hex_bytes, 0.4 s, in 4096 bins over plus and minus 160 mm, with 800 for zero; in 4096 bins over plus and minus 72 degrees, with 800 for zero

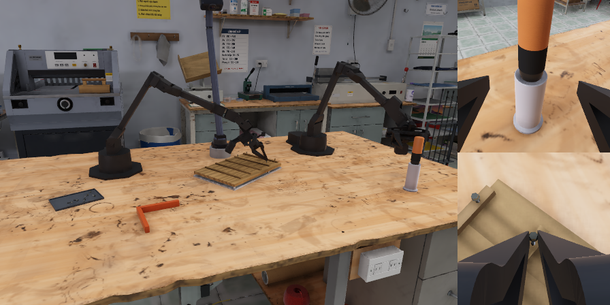R 151 415 1287, 58 81 -4, 0 -5 -100, 6. L 674 333 1167, -25 34 -91, -96 -1 27, 63. Camera 1230, 0 29 96, 100 -1 0

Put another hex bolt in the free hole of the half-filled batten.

7DD7F48458128087F3FFF8008008008008008000BE
